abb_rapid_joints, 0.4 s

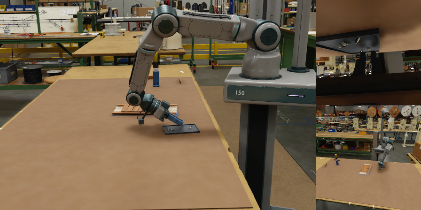R joints 65 75 -20 92 12 73 -19, 85 -321 27, -26 80 -55, -95 -31 0, 11. Torso joints 610. Base. Camera 1535 27 547, -92 -28 -28, -29 96 -2
MoveAbsJ [65.2,75.5,-20.2,91.6,12.3,73.2,-19.2], vmax, fine, tool0;
g_MoveTo 11.0;
Set_torso [610.3];
Set_base [0.0,0.0,0.0];

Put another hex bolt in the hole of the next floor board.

MoveAbsJ [65.4,76.8,-20.0,90.4,12.3,72.9,-19.2], vmax, fine, tool0;
Set_base [-0.1,0.0,0.0];
